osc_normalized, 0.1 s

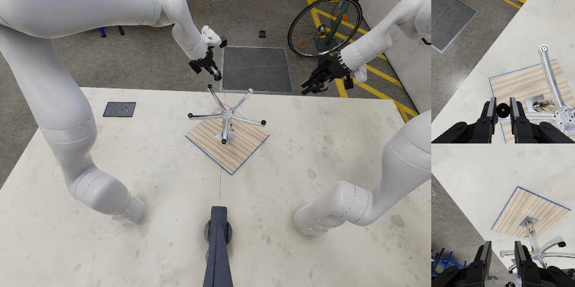R 480 -301 1041, 13 48 -87, -97 26 0, 30. L 539 37 1031, 27 -39 -88, -83 -56 0, 17. Camera -93 4 1570, 51 3 -86, 6 -100 0

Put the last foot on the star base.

[0.000, 0.000, 0.000, 0.000, 0.000, 0.000, 0.29, -0.056, -0.118, -0.010, -0.010, -0.007, -0.027, 1.00]
